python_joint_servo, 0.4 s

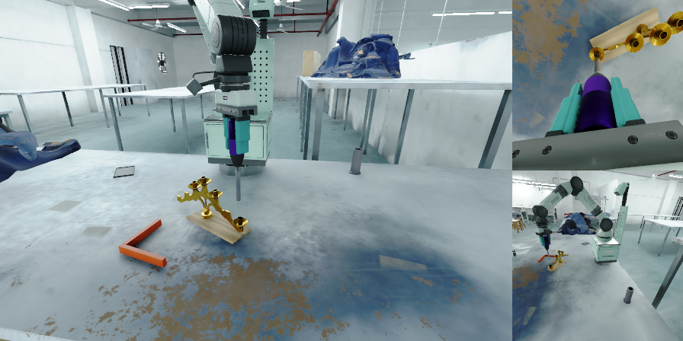R joints 9 40 35 96 -27 53 -99, 495 103 248, 0 0 -100, -70 -71 0, 36. Camera 1032 231 401, -92 -14 -36, -15 99 0
arm.servo_j([0.154, 0.699, 0.604, 1.667, -0.477, 0.921, -1.734])
arm.gripper.move(0.036)

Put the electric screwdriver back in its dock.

arm.servo_j([0.149, 0.628, 0.635, 1.690, -0.439, 0.963, -1.718])
arm.gripper.move(0.026)
